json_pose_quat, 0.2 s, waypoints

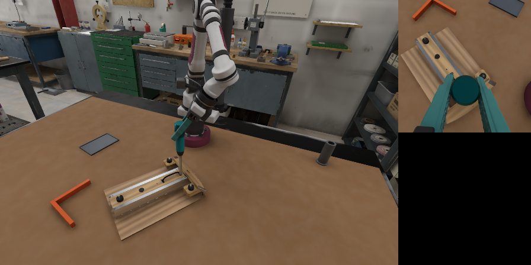R 307 73 235, 14 -53 -84, -96 -26 0, 34. Camera 785 337 599, -78 -30 -55, -39 92 4
{"arm": {"position": [0.307, 0.073, 0.235], "rotation": [0.174, 0.761, -0.582, 0.228], "gripper": 0.034}}

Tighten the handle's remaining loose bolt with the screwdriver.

{"arm": {"position": [0.307, 0.072, 0.235], "rotation": [0.176, 0.761, -0.581, 0.230], "gripper": 0.025}}
